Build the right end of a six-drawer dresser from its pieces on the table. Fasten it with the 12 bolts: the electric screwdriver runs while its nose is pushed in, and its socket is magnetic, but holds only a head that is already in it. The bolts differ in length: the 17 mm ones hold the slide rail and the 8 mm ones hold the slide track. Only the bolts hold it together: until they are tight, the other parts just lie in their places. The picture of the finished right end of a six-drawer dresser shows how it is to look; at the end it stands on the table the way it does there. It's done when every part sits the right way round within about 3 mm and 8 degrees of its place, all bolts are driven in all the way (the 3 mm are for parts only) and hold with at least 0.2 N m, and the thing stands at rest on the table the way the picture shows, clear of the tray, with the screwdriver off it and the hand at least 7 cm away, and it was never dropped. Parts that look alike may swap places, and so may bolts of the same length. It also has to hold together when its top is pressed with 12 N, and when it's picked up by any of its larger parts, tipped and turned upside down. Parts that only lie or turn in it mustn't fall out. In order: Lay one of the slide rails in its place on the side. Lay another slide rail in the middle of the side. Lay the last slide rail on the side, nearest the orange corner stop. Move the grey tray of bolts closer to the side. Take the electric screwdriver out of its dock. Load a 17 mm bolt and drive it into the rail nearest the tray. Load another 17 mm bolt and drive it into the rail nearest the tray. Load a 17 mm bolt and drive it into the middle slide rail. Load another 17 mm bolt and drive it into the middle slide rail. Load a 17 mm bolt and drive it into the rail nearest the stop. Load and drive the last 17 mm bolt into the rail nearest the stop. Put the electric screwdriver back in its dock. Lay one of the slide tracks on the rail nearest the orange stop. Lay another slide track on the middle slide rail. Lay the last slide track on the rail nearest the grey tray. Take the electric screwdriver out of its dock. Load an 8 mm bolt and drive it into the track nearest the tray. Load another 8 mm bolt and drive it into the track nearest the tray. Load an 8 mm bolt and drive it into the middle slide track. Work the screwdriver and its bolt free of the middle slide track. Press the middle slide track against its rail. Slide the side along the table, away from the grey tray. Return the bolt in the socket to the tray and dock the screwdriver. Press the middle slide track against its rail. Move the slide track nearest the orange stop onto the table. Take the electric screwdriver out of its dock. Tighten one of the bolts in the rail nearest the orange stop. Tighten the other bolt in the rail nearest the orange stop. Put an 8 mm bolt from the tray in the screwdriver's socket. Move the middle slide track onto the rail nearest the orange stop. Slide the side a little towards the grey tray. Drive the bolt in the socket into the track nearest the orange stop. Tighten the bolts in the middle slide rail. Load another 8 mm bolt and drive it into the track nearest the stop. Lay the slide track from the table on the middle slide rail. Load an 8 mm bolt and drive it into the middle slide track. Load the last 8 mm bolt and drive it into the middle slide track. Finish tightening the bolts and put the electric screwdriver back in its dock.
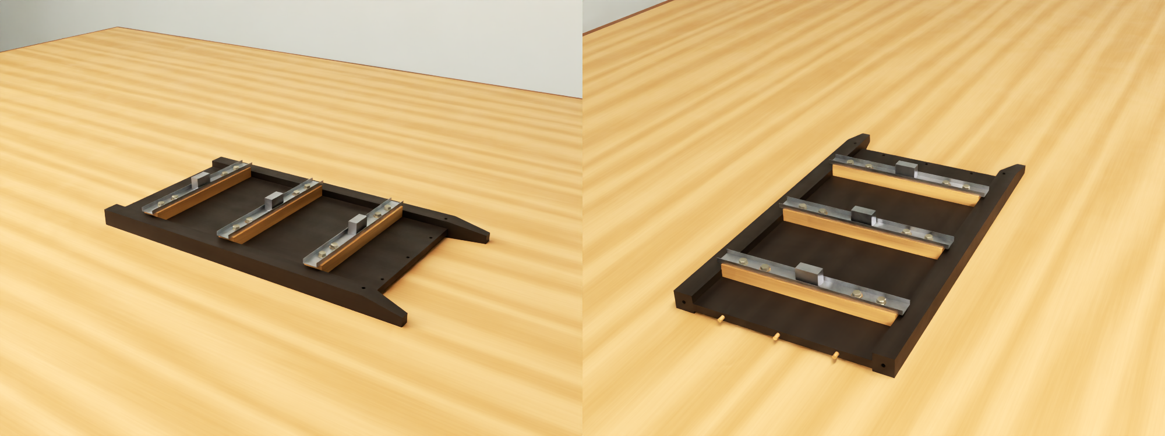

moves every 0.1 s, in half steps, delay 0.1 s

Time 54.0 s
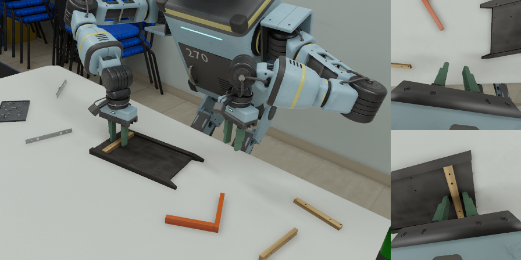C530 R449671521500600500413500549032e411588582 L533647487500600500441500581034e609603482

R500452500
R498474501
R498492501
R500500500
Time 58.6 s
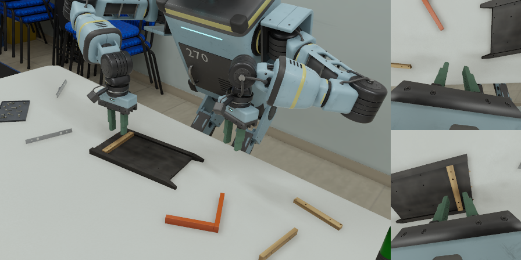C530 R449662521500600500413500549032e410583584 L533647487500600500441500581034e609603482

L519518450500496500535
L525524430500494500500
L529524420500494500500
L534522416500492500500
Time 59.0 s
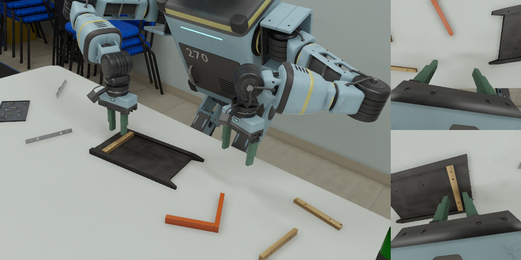C530 R449662521500600500413501549032e410583584 L536651477500600500438500579084e613603484

L534522413498492501500
L532522410497492500500
L532524410499492498500
L533526412500492500500
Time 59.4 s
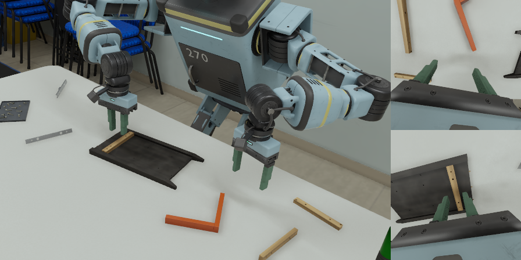C530 R449662521500600500413500549032e410583584 L544656459500600500434500575084e615603486

L533524414500494500500
L529520417497494500500e484500492
L525516430497494500500
L521512449
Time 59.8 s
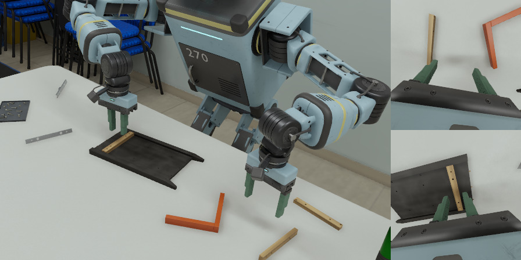C530 R449662521500600500413500549032e410583584 L550661440500600501430500572084e613604484

L512510470500498500500
hold
hold
R500500500
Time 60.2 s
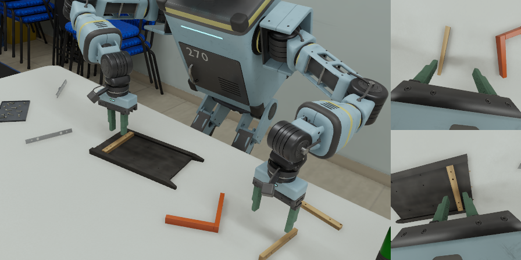C530 R449662521500600500413500549032e410583584 L554663433500600501429500570084e611605483

hold
hold
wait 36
L500500500500500500526
L510502493
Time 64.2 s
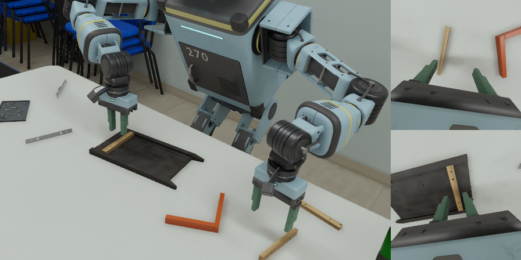C530 R449662521500600500413500549032e410583584 L553662433500600500429500570084e611605483

L524504479
L542506463
L558508448
L565508440
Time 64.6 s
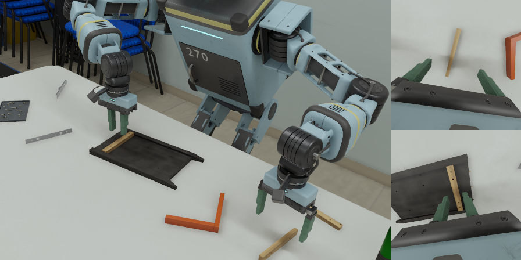C530 R449662521500600500413501549032e410583584 L560663427500600501429500570110e611605484

L563506441
L552504450
L541502461
L525500476
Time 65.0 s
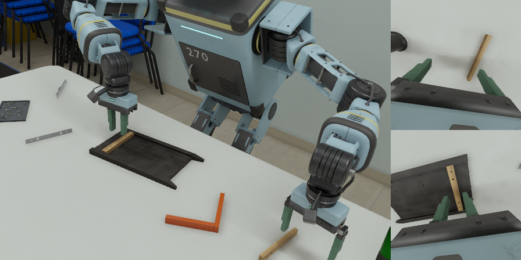C530 R449662521500600500413500549032e410583584 L572665415500600501429499570110e609605483

hold
L502500499
L500500500
hold
hold
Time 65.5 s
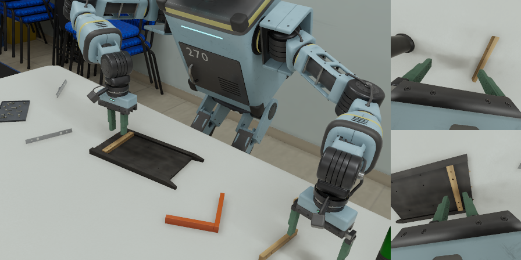C530 R449662521500600500413500549032e410583584 L575665413500600500429500570110e608606482

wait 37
L498500501500500500460
L486504501500500500460
L470510503500500500460
L452514507500502500460
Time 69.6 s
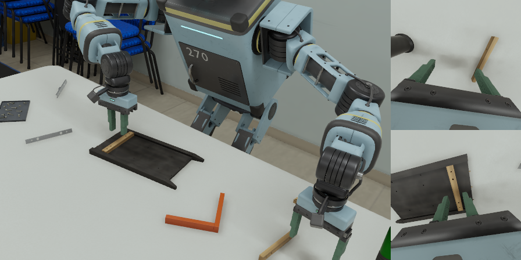C530 R449662521500600500413500549032e410583584 L574665413500600500429500570087e608606482

L443514511500504500460e480504490
L438514515500504500460
L437512516500504500460
L444512513500502500474
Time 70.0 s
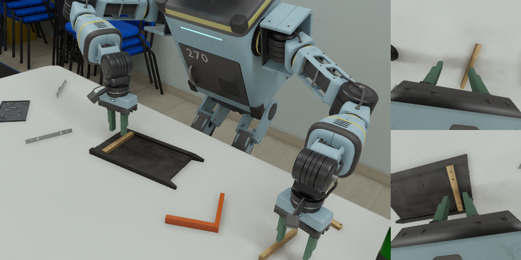C530 R449662521500600500413500549032e410584584 L562668416500600500430500572053e603607480

L453512508500502500500
L474506502
L490502500
hold
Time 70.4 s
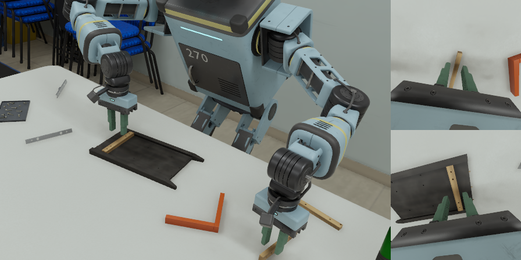C530 R449662521500600500413500549032e410583584 L552670418501600500432500573027e598609479

hold
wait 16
L500506500
L500516500
L498522501
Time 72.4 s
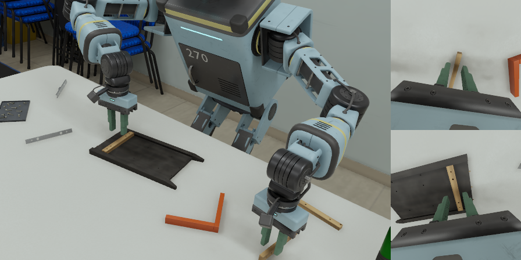C530 R449662521500600500413500549032e410583584 L552671417500600500431500573027e598609479

L498522501
L498516501
L500508500
hold
